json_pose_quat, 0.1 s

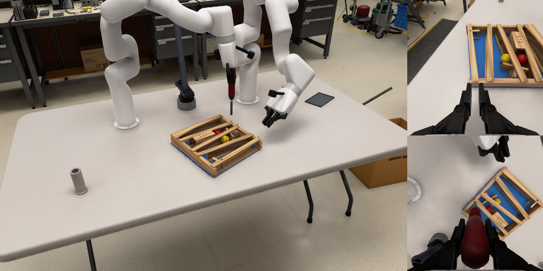R 327 119 280, 8 12 -99, 86 -51 1, 34. L 483 225 119, 23 -76 -60, -95 -30 1, 12. Camera 1566 -414 833, -81 26 -53, 33 94 -4
{"right": {"position": [0.327, 0.119, 0.280], "rotation": [0.034, -0.865, -0.496, -0.065], "gripper": 0.034}, "left": {"position": [0.483, 0.225, 0.119], "rotation": [0.267, 0.723, -0.529, 0.355], "gripper": 0.012}}

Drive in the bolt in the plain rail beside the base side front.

{"right": {"position": [0.328, 0.119, 0.280], "rotation": [0.034, -0.867, -0.493, -0.064], "gripper": 0.000}}
